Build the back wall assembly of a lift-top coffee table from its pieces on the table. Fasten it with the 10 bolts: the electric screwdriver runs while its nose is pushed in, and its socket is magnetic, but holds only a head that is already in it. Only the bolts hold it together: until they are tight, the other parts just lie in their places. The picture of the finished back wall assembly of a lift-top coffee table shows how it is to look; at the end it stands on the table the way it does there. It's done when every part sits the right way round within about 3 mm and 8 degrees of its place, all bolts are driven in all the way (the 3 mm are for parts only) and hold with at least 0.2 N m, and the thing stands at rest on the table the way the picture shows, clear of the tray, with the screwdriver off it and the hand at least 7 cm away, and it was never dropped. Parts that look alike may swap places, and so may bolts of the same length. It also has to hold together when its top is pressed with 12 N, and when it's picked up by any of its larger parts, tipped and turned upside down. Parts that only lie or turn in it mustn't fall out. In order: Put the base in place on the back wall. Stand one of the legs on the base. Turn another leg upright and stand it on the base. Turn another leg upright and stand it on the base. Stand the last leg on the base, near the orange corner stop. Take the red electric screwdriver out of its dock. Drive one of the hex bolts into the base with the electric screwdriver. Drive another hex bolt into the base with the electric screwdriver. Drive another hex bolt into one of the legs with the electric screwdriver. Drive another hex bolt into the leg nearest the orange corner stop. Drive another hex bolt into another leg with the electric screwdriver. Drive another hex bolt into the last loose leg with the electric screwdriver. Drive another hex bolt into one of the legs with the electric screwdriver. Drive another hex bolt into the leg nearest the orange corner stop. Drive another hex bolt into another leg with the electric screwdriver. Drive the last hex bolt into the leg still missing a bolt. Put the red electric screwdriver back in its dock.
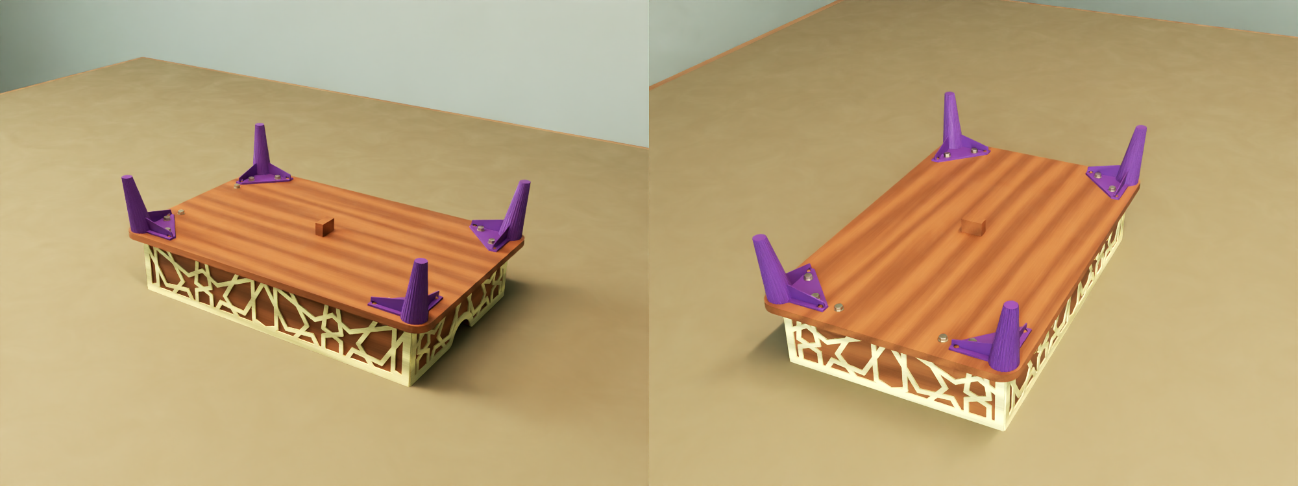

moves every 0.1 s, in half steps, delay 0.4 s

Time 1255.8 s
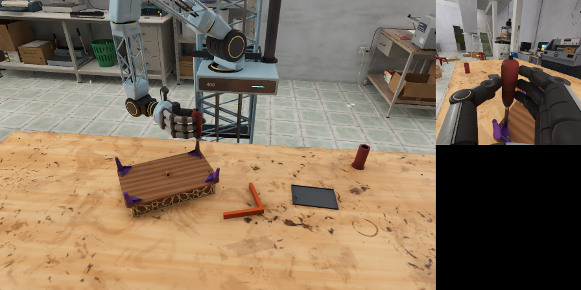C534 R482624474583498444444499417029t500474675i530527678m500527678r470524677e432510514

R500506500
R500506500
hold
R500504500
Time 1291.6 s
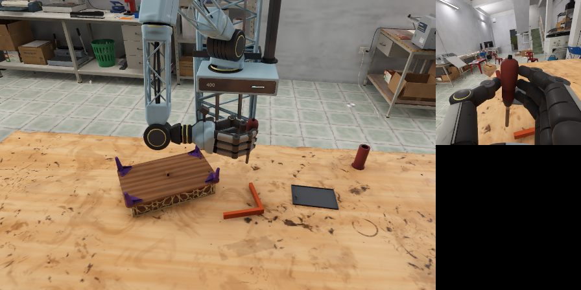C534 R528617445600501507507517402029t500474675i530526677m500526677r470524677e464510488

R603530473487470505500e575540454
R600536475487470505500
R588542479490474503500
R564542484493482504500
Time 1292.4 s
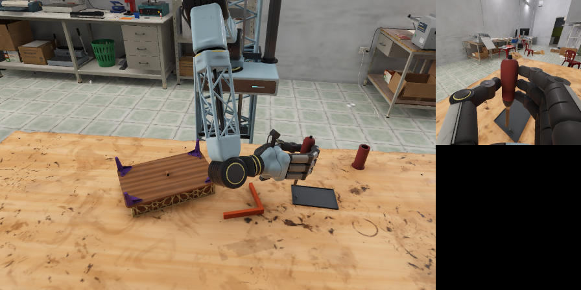C534 R569629435586511550550503413029t500474675i530526677m500526677r470524677e492526468

hold
hold
hold
hold
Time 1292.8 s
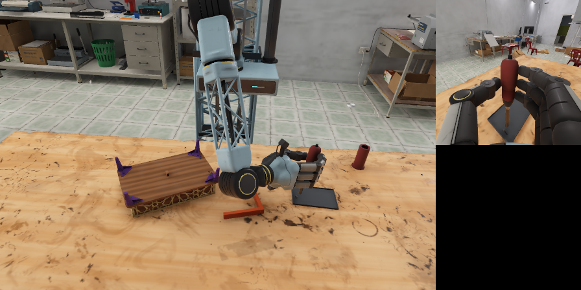C534 R573635434584513552552502415029t500474675i530526677m500526677r470524677e496533464

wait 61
R500502500
R501506502
R502512504
R505516504
R504518503
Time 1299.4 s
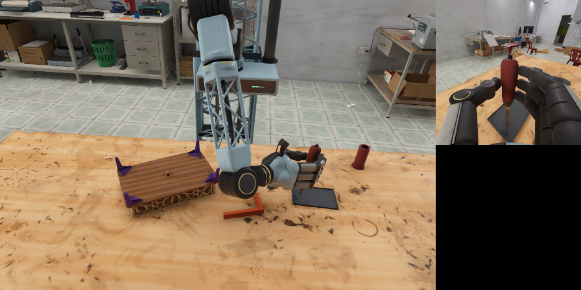C534 R573635434585513552552502415029t500474675i530526677m500526677r470524677e496532464

R503514501
R501510502
R501506502
R498504501
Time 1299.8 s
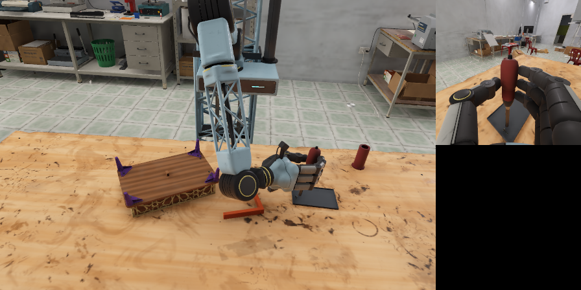C534 R574637435585513552552502415029t500474675i530526677m500526677r470524677e496534464

R496500500
R492498502
R492498502
R494500501e504498500
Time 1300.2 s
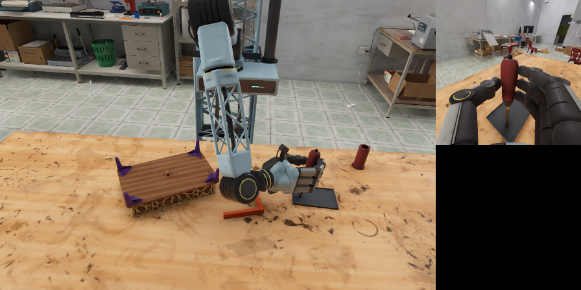C534 R574640435585513552552502415029t500474675i530526677m500526677r470524677e496536463

R496500502
R501498502
hold
R503498501
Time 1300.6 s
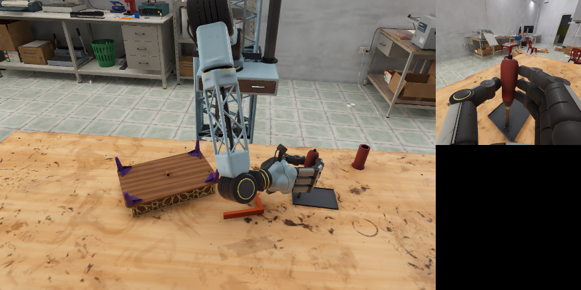C534 R573640435585513552552502415029t500474675i530526677m500526677r470524677e496536463

hold
hold
hold
hold
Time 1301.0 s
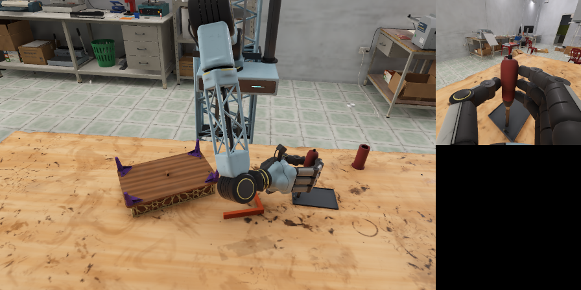C534 R573640435585513552552502415029t500474675i530526677m500526677r470524677e497536463

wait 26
Rm500490497
hold
hold
hold
hold
hold
hold
hold
hold
hold
hold
hold
hold
hold
hold
hold
hold
hold
hold
hold
hold
hold
Rt500519493
hold
hold
hold
hold
hold
hold
hold
hold
hold
hold
hold
hold
hold
hold
hold
hold
hold
hold
R500494500
R500488500
R500484500
R498484501
R498488501
hold
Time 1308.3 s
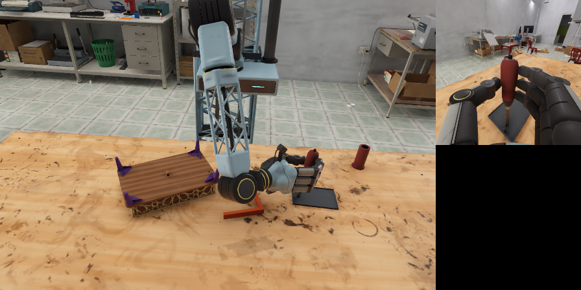C534 R573640435585513552552502415029t500474675i530526677m500526677r470524677e497536463

hold
hold
hold
hold
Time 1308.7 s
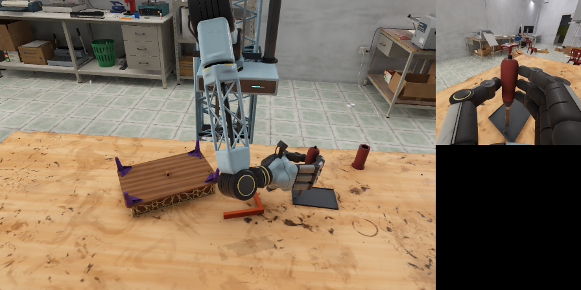C534 R573637435585513552552502415029t500474675i530526677m500526677r470524677e496533464

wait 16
Ri500490498
hold
hold
Ri500490497
hold
hold
hold
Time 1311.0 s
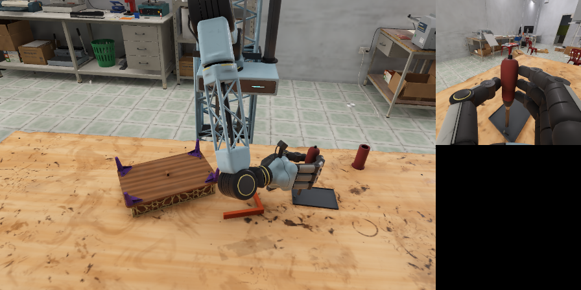C534 R573637435585513552552502415029t500474675i530526678m500526677r470524677e496533464

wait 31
R501498502
R502496508498496501500
R502492517497492504500
R504492538496482505500
R506492558492472506500
R502492582488458511500
R496492597484446513500e568454518
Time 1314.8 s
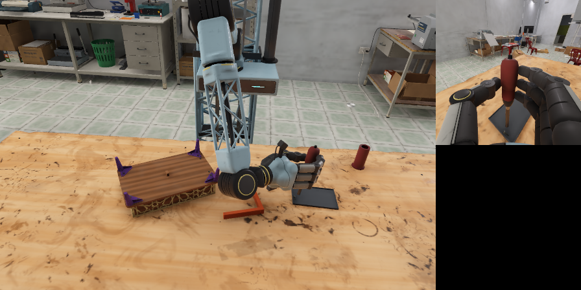C534 R573637436584513552553501415029t500474675i530526678m500526677r470524677e497533464

R485494600481438512500m500490498
R474496597483434511500
R462498587485432510500
R454498576488430511500m500490497
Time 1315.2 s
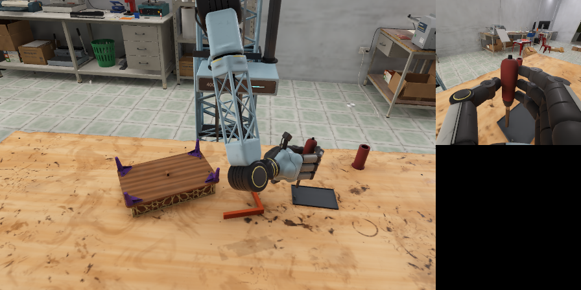C534 R574635447572520566567500426029t500474675i530526678m500526677r470524677e503527466

R450500560487428509500e571474524
R445498547489428508500
R443498534490428507500
R442498519493428508500
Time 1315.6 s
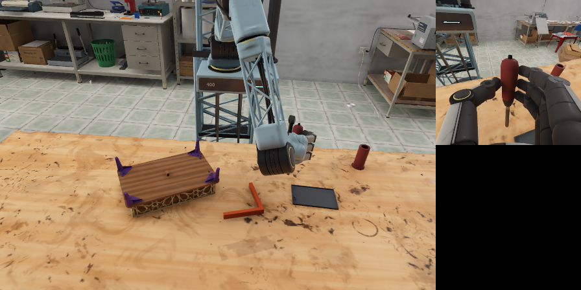C534 R568635467537534587592499461029t500474675i530526678m500527678r470524677e516519471

R444500505495428507500
R448498491496428509500
R454496477497428508500
R460496467497428508500e563496521
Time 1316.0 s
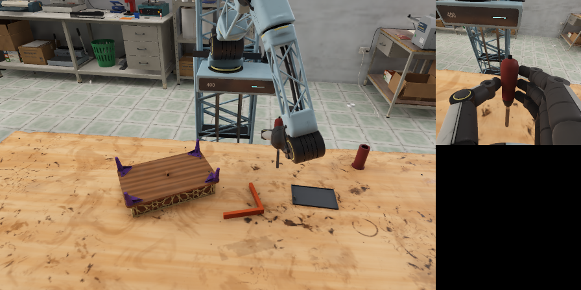C534 R556635478491542590600503508029t500474675i530526678m500526678r470524677e528514475

R469496458500428509500
R478496449501428511500
R491496439504428512500
R501496434504430512500
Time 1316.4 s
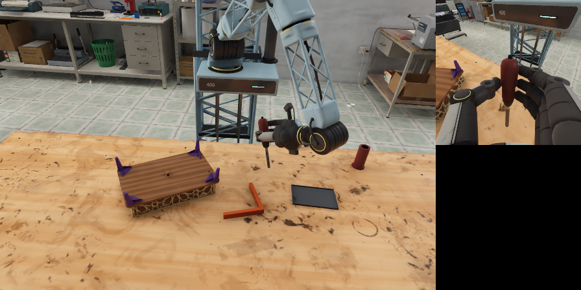C534 R544635476448543574584509554029t500474675i530526678m500526678r470524677e538512479

R517496430505430513500
R529496426504430516500
R546498424505430518500
R559500426505430518500
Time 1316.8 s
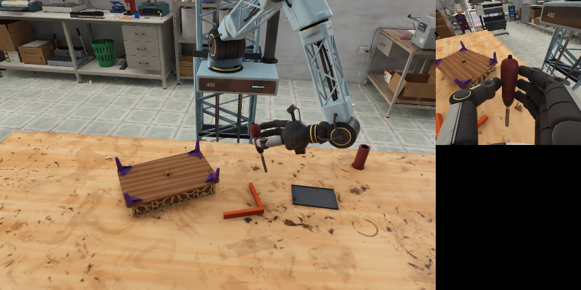C534 R538635465417538541548512587029t500474675i530526678m500527678r470524677e550512482

R571500433505432518500
R578500441503436519500
R572502453502446517500
R560504464503458514500
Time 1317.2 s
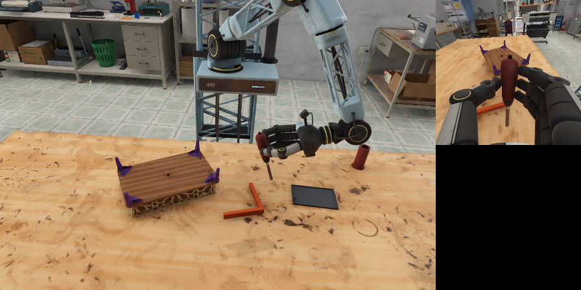C534 R543634449404528499502511599029t500474675i530526678m500527678r470524677e562516486

R540504477503474510500
R523506488500484504500
R511504494
hold
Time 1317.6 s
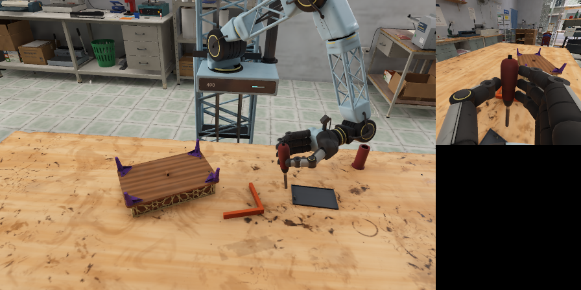C534 R558634436410517460460505592029t500474675i530526678m500527678r470524677e574520490

hold
hold
hold
hold
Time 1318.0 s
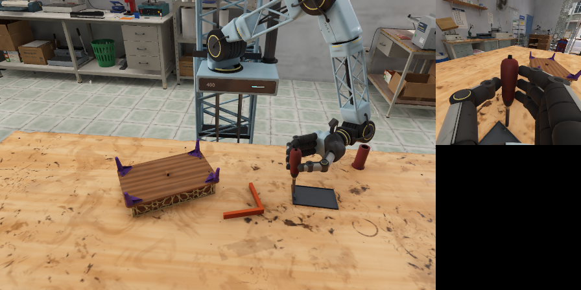C534 R564635433415513449449502586029t500474675i530526678m500527678r470524677e578522492

hold
hold
hold
hold
hold
hold
Ri500489497
hold
hold
hold
hold
hold
hold
hold
hold
hold
hold
Rm500489497
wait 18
Rr500492498
Rt500518493
hold
hold
hold
hold
hold
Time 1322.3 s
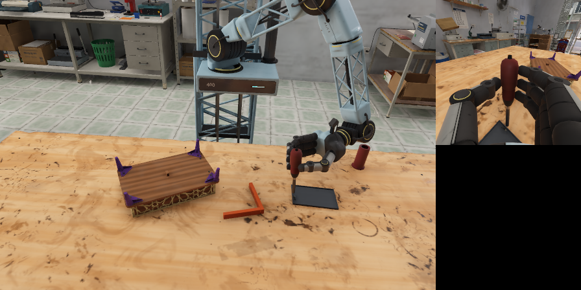C534 R564635433415513448448503586029t500474675i530526678m500526678r470524677e578522492

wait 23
R496504500r500491497
R495512498
R494516497501500502500
R494516497
R496514500
R497510499
R502504499
R503500501
